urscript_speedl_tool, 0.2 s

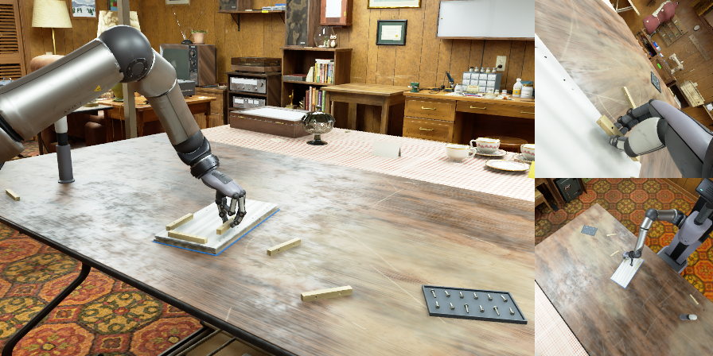R -75 396 1044, 0 100 0, 92 0 -39, 6, tips 12 28 104, 20 46 105, 5 47 106, -8 36 47. Base. Camera 438, 0 27 96, 100 -1 0

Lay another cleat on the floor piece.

speedl(in_tool([0.000, 0.005, -0.002, -0.01, 0.00, 0.06]), a=5)
rq_move(255)
set_thumb([0.000, 0.000, 0.000])
set_index([0.000, 0.000, 0.000])
set_middle([0.000, 0.000, 0.000])
set_ring([0.000, 0.000, 0.000])
set_base([0.000, 0.000, 0.00])
